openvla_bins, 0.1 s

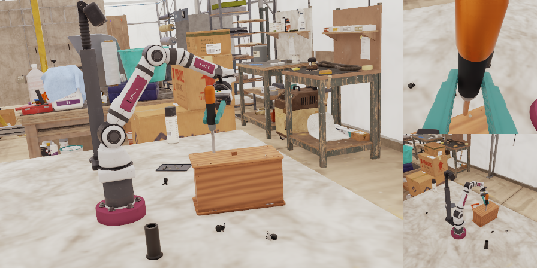R 32 -46 1463, -24 67 -70, -94 0 33, 29. Camera 608, -8 -97 -22

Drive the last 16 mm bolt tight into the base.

143 125 129 128 120 125 0
